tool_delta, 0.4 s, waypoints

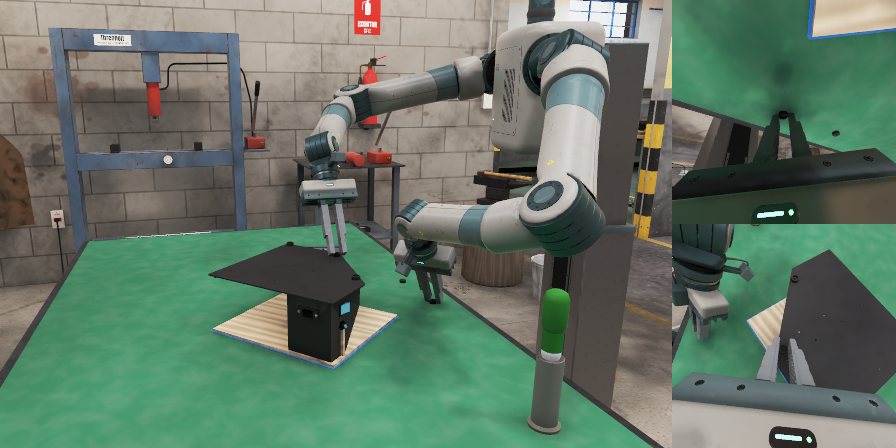R 2 343 1165, 15 84 -52, -96 0 -28, 17. L 234 469 1197, 26 84 48, -88 0 48, 17. Base. Camera 486, 0 24 97, 100 0 0

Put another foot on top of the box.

R499500501500500500494 L500501502499500500494 B500500500
